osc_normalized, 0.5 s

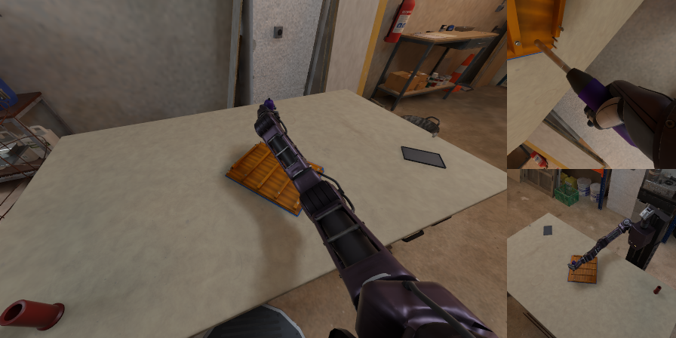R 761 -153 172, 67 -72 -16, 69 69 -21, 0, tips 13 44 99, 19 46 102, 4 29 99, -10 41 102, -22 38 90. Base. Head -5 45. Camera 133 -10 513, 70 -6 -71, -9 -100 0

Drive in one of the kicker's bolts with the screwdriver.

[0.122, 0.267, 0.021, 0.006, 0.000, -0.002, 1.00, 0.000, 0.000, 0.000, 0.000, 0.000, 0.000, 0.000, 0.000, 0.000, 0.000, 0.000, 0.000, 0.000, 0.000, 0.000, 0.000, 0.000, 0.000, 0.000, 0.000]
